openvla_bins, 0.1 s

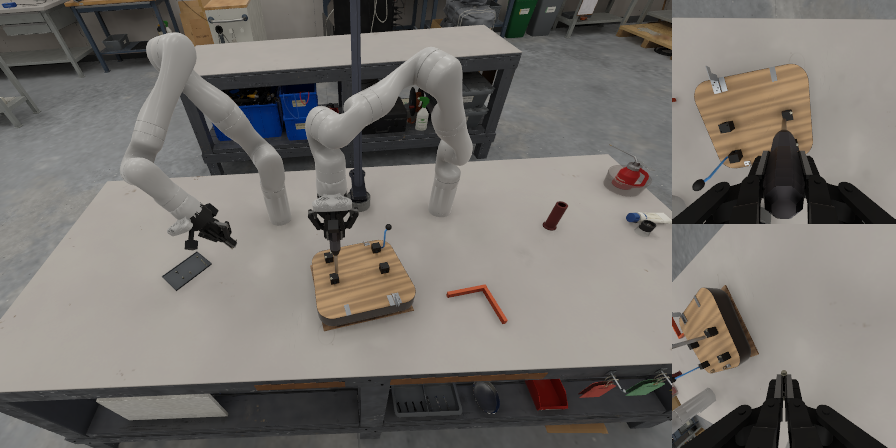R -330 53 998, 53 59 61, -83 20 52, 2. L -4 21 893, 4 72 69, -100 5 1, 30. Camera 929, -5 -71 -71

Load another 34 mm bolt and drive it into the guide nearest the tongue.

132 129 128 115 119 112 0 128 128 128 128 128 128 59
